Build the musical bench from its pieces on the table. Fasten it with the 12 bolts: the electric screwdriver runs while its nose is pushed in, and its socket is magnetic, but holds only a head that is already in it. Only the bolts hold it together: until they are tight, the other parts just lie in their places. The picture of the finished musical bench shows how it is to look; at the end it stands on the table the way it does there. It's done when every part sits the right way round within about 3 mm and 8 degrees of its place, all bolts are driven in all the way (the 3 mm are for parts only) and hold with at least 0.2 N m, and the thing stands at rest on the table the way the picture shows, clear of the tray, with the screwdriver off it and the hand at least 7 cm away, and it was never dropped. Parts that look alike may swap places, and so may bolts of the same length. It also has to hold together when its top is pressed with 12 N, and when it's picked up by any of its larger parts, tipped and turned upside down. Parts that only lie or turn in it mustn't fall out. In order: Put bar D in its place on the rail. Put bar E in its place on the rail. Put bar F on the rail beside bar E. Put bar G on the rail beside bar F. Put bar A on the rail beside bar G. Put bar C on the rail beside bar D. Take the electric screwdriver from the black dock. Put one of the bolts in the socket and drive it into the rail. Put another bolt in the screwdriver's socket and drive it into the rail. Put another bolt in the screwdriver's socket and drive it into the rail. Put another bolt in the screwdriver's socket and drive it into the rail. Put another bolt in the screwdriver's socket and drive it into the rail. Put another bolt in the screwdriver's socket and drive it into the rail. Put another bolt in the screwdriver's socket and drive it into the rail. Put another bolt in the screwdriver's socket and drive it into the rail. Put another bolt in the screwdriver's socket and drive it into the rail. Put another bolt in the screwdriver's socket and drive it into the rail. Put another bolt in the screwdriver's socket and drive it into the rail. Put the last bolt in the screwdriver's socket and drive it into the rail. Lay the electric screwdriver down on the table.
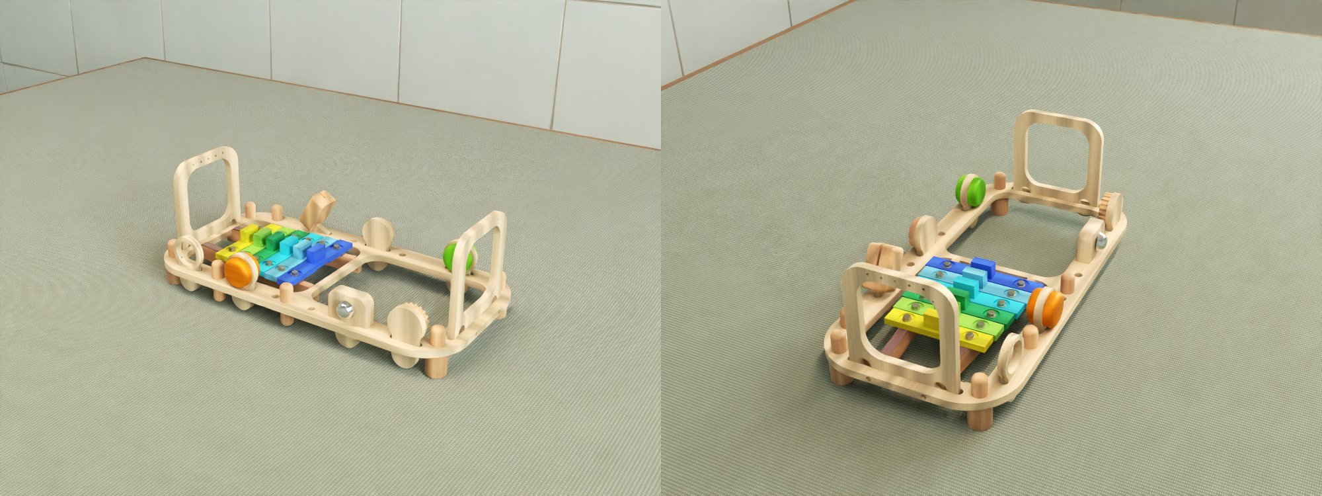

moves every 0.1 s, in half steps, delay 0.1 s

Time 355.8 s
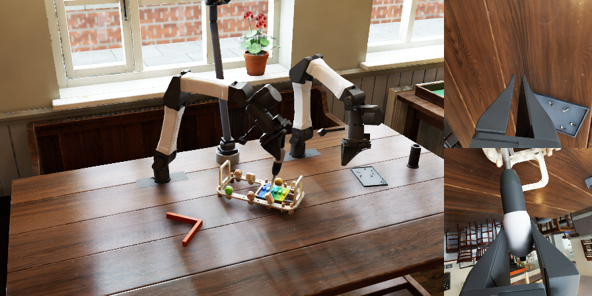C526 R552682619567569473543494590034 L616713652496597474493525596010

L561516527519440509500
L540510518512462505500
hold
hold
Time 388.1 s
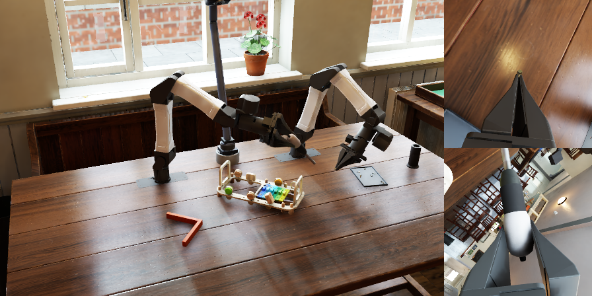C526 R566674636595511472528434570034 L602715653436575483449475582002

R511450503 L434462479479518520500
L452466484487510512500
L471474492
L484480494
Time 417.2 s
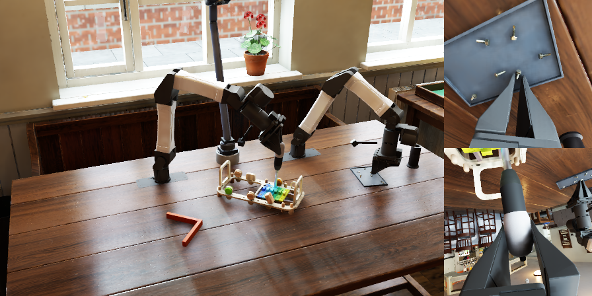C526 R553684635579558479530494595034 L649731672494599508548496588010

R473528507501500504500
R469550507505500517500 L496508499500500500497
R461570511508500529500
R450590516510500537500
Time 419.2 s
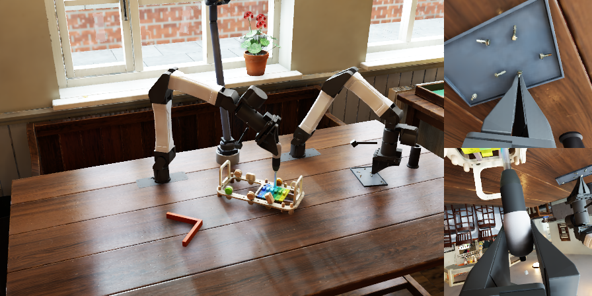C526 R551686636580556478530494595034 L649731672494600508548496588002

hold
hold
R422630519
hold
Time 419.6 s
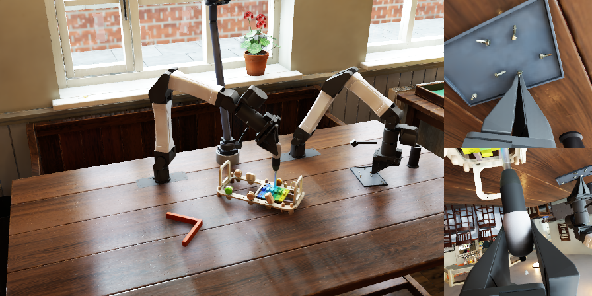C526 R551686636580556478530494595034 L649731672494600508548496588002

R421630522
hold
hold
hold
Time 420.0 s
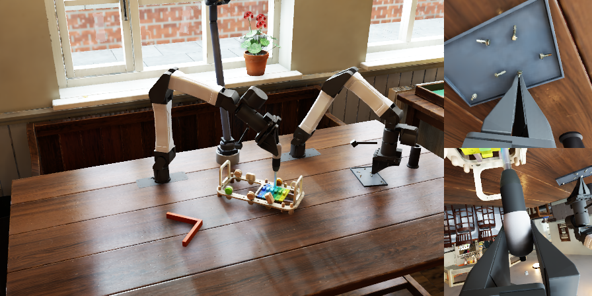C526 R551687636580556478530494595034 L649731672494600508548496588002

R419630522
hold
hold
hold
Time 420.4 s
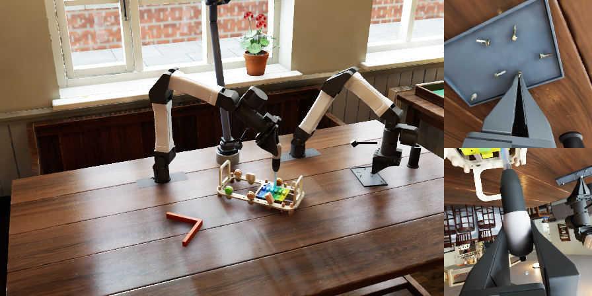C526 R551687636580556478530494595034 L649731672494600508548496588002

hold
R419630522
hold
hold
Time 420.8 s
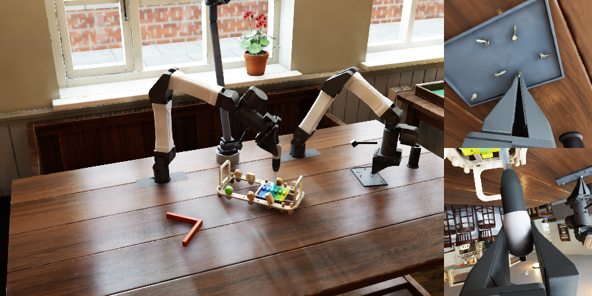C526 R551687636580556478530494595034 L649731672494600508548496588002

hold
hold
hold
hold
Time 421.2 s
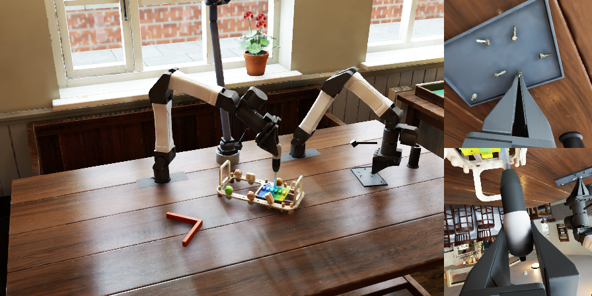C526 R551687636580556479529495596034 L649731672494600508548496588002

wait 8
R424622519514502552500 L498502499
R430612517513502548500 L498494499500500500500
R440598517512502544500 L498490499
R451580511510502537500
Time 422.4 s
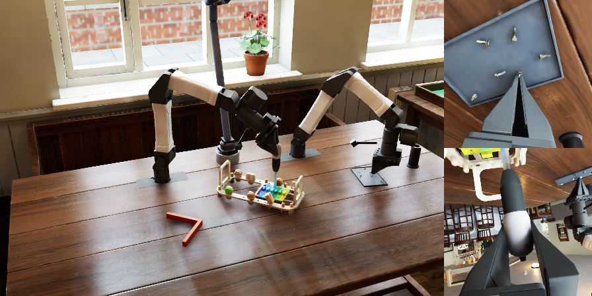C526 R551687636581555479529495596034 L648731672494599509548495588002

R462560506507504527500
R474542505505502519500 L503492497
R481526497505502511500
R488512495505502505500
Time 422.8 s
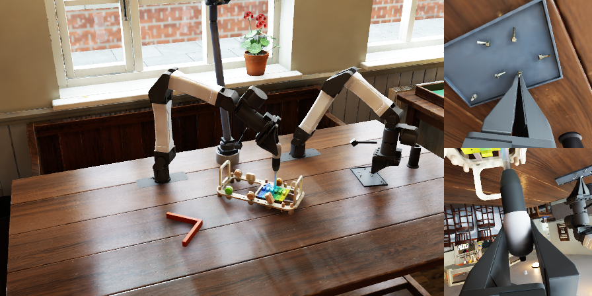C526 R551686636581555478530494595034 L648730672493599509548495588002

R488506487508502498500
R484504480512502492500
R476502473517502487500
R473504470520502484500
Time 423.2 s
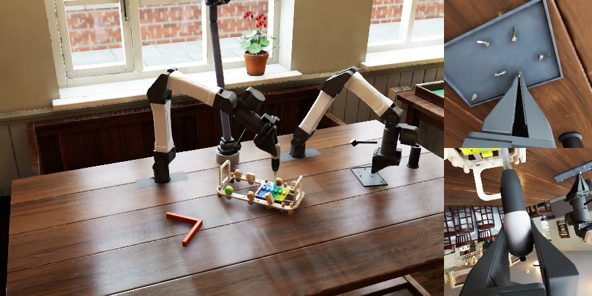C526 R549686633583552481529487595034 L648730672493599509548495588002

R471504471520502482500
R472504473520502482500
R473504470520502482500
R474504468519500480500
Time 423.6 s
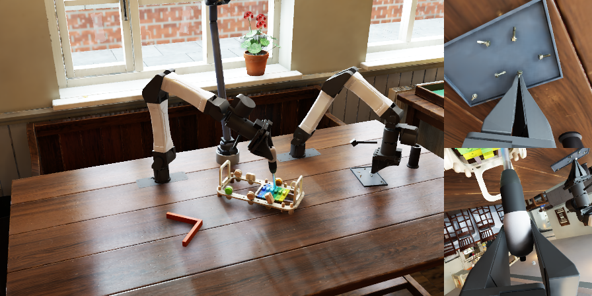C526 R545686628589545487527472592034 L648730672494599509548495588002

R474506468519500480500
R475504470519500478500
R477502471517498479500
R482496474513498480500
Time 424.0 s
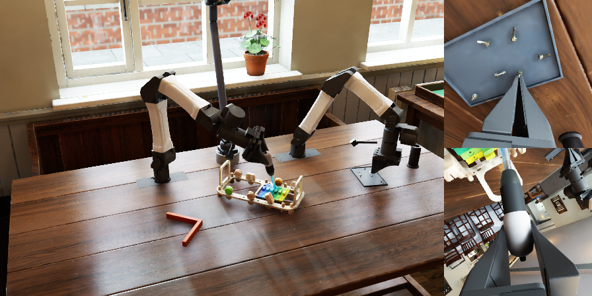C526 R541688624593536493522458588034 L648730672494599509548495588002

R488482480507496479500
R496462487499498482500
R502450491493498483500
R502448493
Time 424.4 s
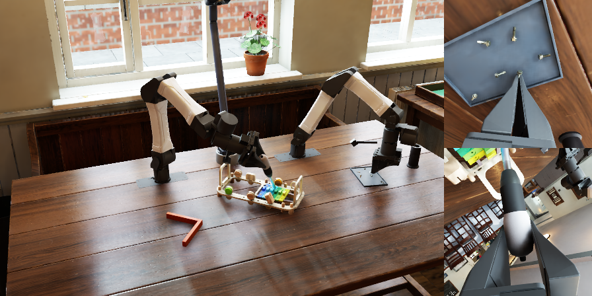C526 R538688621595531495520453586034 L648730672494599509548495588002

R504438493 L495484495498498501500
R510426493 L485470492497494503500
R526414495493502483500 L466456482494486510500
R543408498494508479500 L441448469493478519500
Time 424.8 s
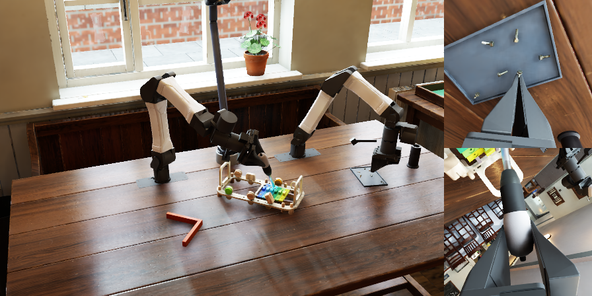C526 R539685621595531495520452585034 L646727671491599507545498589002

R563412510497514474500 L413454458493468527500
R580422526500518471500 L388466456496458537500
R589428537505520467500 L378478455499450542500
R595424542510522462500 L374482456503446549500
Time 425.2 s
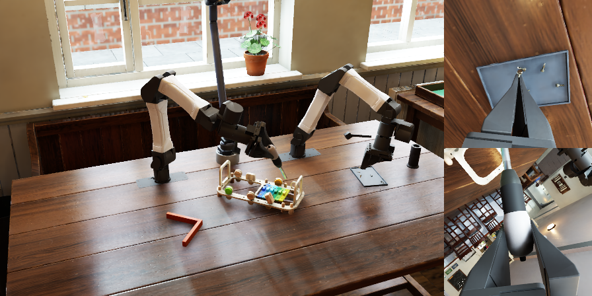C526 R549679624596525485526447581034 L629721664471596499522508597002

R590420546511522457500 L376482458508446550500
R578420549510518456500 L383478460512446551500
R565424546509514458500 L388472463516446551500
R552434539506510463500 L395468467521448552500
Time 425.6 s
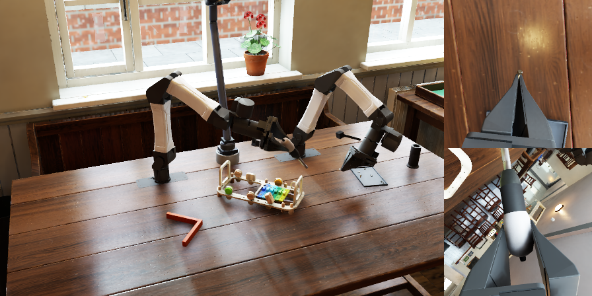C526 R562675632596513475528436572034 L609718656445583490487504599002

R539442529504506470500 L407466472524454547500
R526450518 L420464474522462542500
R515450510 L436466478517472531500
R509446504496500478500 L453470482512482520500
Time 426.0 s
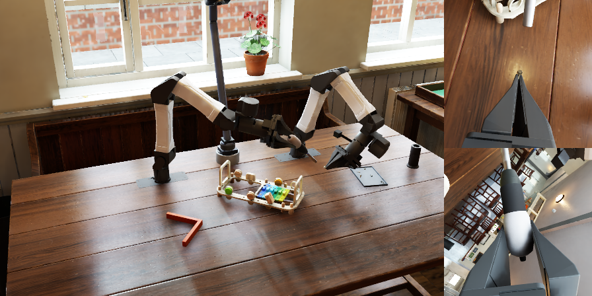C526 R566675636596510472527433569034 L595713651429569483465486593002

L467474486507490510500
L481478491
L488484495
hold
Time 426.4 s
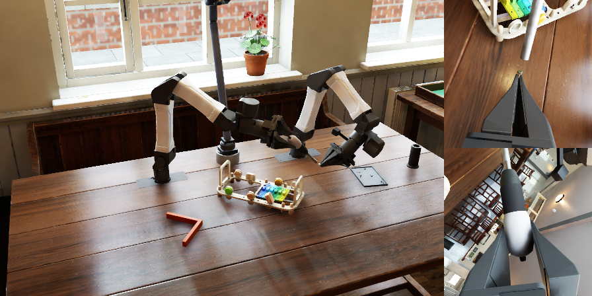C526 R566675636596510472527433569034 L591709649427566482462482591002

hold
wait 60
L495492497
L493490498499498502500
L491490498
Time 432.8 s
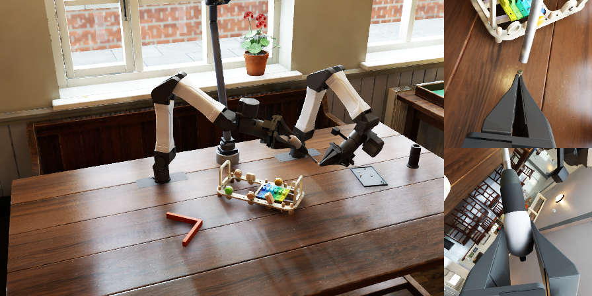C526 R566675636596510473527433569034 L590709649427566482462482591002

L489490499497500505500
L489490499
L491490498
R506444500 L493492498
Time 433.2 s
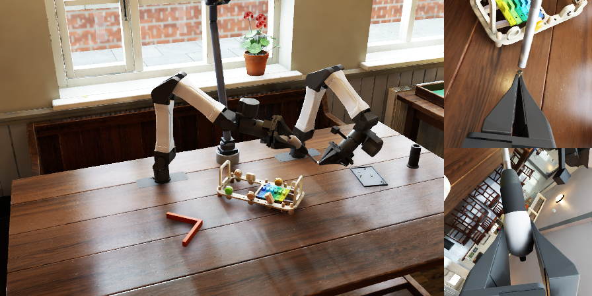C526 R566675636596510473527433569034 L589708648426565481462482591002

L493494498
R506446500497500480500 L495494497
R508448500
R509450502497500482500
R507454502 L495490497499498502500
